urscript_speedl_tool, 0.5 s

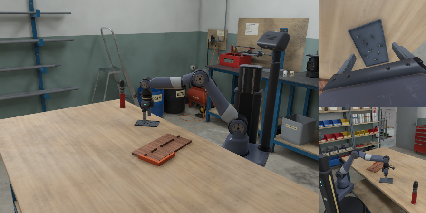R -80 617 1732, 1 100 0, 19 0 98, 110. Base. Camera 660, 0 30 95, 100 0 0

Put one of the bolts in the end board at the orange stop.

speedl(in_tool([0.003, 0.001, 0.000, 0.00, 0.00, 0.00]), a=5)
rq_move(1)
set_base([-0.100, -0.176, 0.004])
